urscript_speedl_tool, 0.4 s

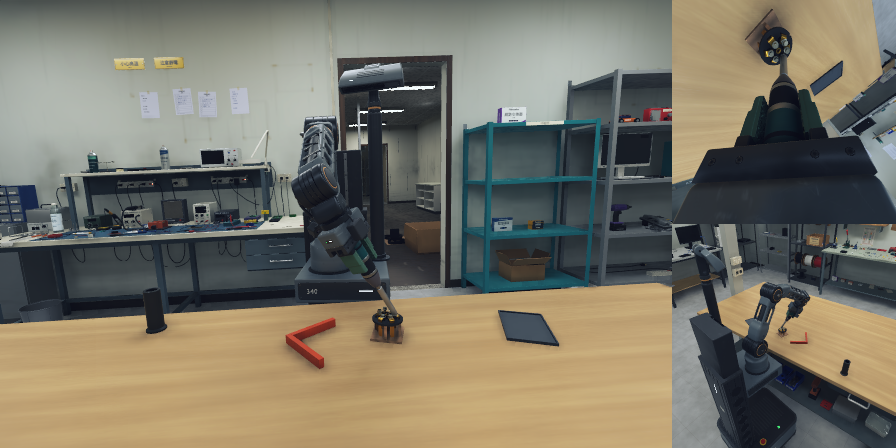R 49 184 670, 48 86 14, 53 -42 73, 36. Base. Camera 369, -1 15 99, 100 4 0

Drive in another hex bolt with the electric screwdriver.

speedl(in_tool([-0.010, 0.018, -0.038, 0.02, 0.01, 0.00]), a=5)
rq_move(255)
set_base([0.000, 0.000, 0.002])
